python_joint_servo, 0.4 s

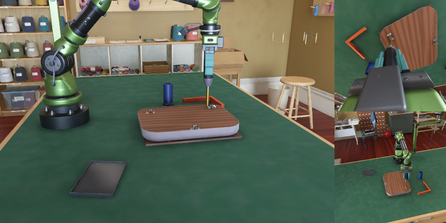R joints 14 37 12 68 -33 89 -15, 511 -64 176, 0 1 -100, -25 -97 -1, 32. Camera 200 -1078 375, 15 94 -32, 99 -16 -1
arm.servo_j([0.250, 0.648, 0.207, 1.193, -0.584, 1.561, -0.264])
arm.gripper.move(0.032)

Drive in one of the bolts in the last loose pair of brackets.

arm.servo_j([0.251, 0.647, 0.205, 1.195, -0.587, 1.556, -0.263])
arm.gripper.move(0.001)
